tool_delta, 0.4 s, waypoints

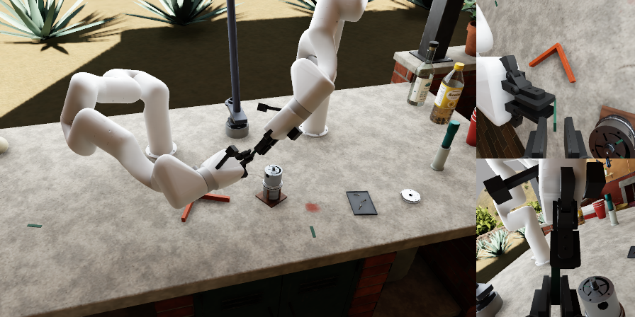R 27 734 970, 76 -3 65, 62 37 -69, 9. L 84 708 992, -63 76 -15, 47 53 70, 17. Camera 930, 0 61 80, 100 0 0

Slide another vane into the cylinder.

R500500500499500499491 L499500500501499500483
